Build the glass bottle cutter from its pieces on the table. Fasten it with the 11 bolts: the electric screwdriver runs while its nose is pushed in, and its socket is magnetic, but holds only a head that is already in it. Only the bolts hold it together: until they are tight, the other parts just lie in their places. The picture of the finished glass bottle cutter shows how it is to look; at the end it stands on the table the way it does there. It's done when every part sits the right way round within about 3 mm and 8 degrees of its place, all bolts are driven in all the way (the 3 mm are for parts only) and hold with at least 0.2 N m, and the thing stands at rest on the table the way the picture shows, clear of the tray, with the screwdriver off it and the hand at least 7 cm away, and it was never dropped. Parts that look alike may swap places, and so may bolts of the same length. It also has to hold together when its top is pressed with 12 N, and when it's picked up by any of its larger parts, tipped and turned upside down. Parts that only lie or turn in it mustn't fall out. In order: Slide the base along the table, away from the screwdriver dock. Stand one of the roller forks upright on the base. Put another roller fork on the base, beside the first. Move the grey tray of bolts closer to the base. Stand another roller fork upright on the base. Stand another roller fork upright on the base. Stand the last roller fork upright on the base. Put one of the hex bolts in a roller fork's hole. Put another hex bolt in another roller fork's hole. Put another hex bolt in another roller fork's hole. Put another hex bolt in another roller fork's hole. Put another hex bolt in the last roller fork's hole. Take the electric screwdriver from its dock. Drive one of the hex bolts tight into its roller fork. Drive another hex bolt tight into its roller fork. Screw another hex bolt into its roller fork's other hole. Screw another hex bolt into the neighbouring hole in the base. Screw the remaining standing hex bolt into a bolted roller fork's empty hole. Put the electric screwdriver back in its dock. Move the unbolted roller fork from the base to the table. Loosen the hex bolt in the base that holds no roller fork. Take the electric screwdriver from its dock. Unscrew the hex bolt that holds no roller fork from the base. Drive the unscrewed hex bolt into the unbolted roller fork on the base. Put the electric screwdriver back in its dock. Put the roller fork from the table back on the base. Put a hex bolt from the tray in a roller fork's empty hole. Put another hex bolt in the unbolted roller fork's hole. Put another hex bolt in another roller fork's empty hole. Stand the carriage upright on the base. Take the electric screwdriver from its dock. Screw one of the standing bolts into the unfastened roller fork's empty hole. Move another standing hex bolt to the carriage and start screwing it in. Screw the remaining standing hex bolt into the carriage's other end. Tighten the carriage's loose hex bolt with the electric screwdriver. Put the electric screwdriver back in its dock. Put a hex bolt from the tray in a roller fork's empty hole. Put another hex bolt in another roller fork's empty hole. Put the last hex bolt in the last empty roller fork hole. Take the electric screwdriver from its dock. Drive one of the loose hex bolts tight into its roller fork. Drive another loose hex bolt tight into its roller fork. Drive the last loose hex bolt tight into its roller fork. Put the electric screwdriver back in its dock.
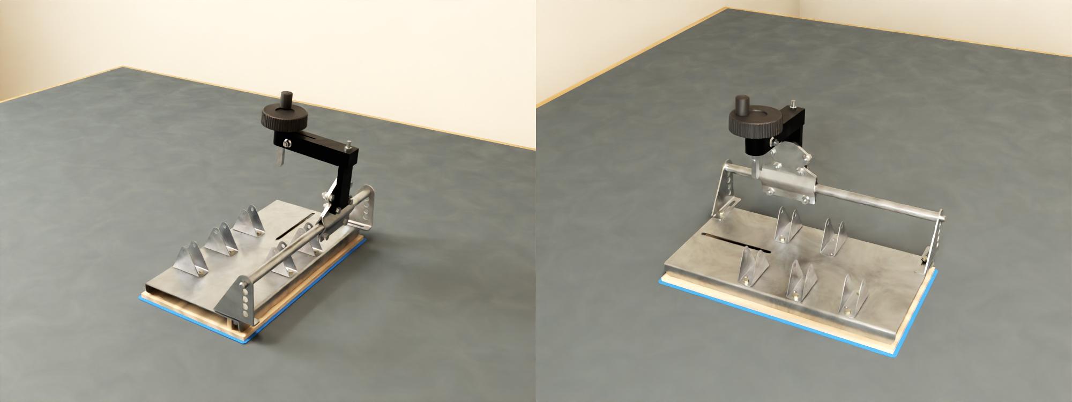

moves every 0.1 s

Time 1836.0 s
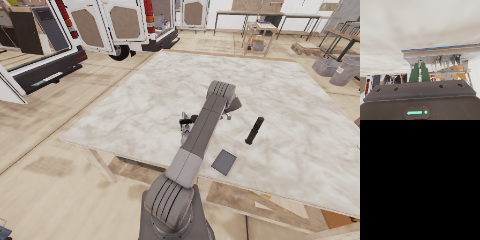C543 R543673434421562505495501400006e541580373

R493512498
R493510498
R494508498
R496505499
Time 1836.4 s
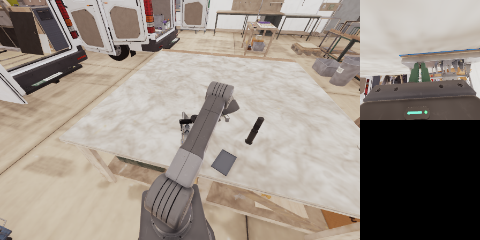C543 R540678434421562505495501400006e541582374

R497503499
R498501499
R498501499
R499500499
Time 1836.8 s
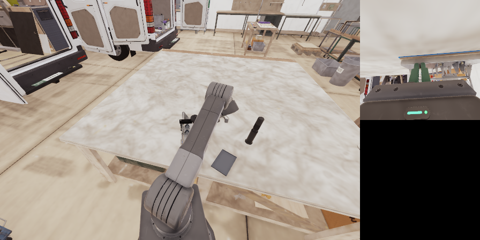C543 R539679434421562505495501400006e541582375

R499500498
hold
hold
R500500500
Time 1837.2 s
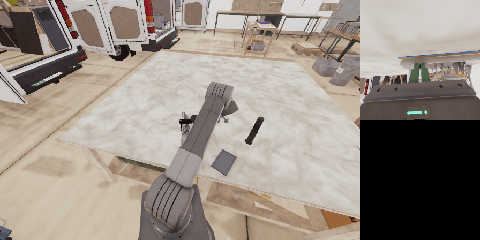C543 R539679434421561505495501400006e541582375

R500500501
hold
hold
R499499498
